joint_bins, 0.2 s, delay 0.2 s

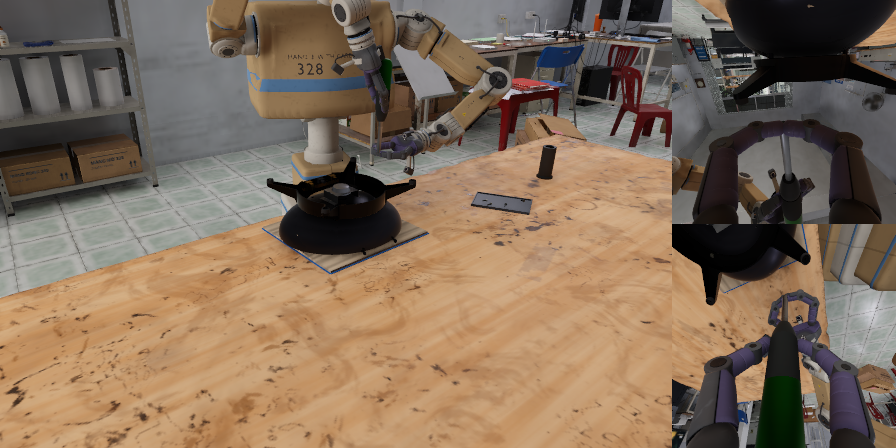R joints 133 -1 -115 91 -38 37 21, 368 46 270, -1 34 -94, -100 4 2, 26, tips 0 -22 146, 0 21 146. L joints 48 48 -102 113 28 8 -44, 367 42 144, 42 -91 0, 91 42 0, 0, tips 0 6 129, 0 -6 130. Torso joints 456. Base. Camera 1518 -424 542, -86 26 -43, 30 96 0

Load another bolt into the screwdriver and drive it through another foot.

126 122 120 113 134 148 101 24 128 128 128 128 128 128 128 128 128 128 128 128 128 0 128 128 128 128 128 128 128 128 128 128
